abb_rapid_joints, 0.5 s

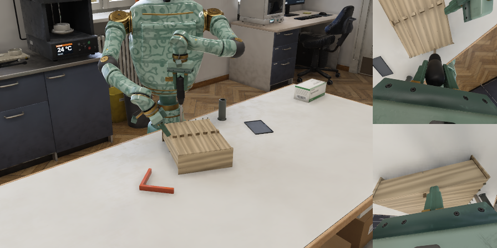R joints 66 17 -71 52 114 -80 -49, 568 -75 100, -4 51 -86, -100 -9 -1, 0. L joints 79 11 -73 94 122 -131 100, 437 6 262, 0 0 -100, -45 -90 0, 35. Torso joints 369. Base. Camera 2092 -255 834, -90 16 -41, 17 99 0
T_ROB_R: MoveAbsJ [65.8,17.2,-70.9,51.8,113.6,-79.8,-48.8], vmax, fine, tool0;
T_ROB_R: g_MoveTo 0.0;
T_ROB_L: MoveAbsJ [79.1,11.3,-73.5,94.3,122.3,-131.4,100.3], vmax, fine, tool0;
T_ROB_L: g_MoveTo 35.3;
Set_torso [368.5];
Set_base [0.0,0.0,0.0];

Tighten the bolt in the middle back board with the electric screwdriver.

T_ROB_R: MoveAbsJ [65.6,16.8,-71.0,51.1,113.5,-79.8,-49.1], vmax, fine, tool0;
T_ROB_R: g_MoveTo 0.5;
T_ROB_L: MoveAbsJ [79.7,11.4,-73.6,94.5,122.9,-131.3,100.4], vmax, fine, tool0;
T_ROB_L: g_MoveTo 0.3;
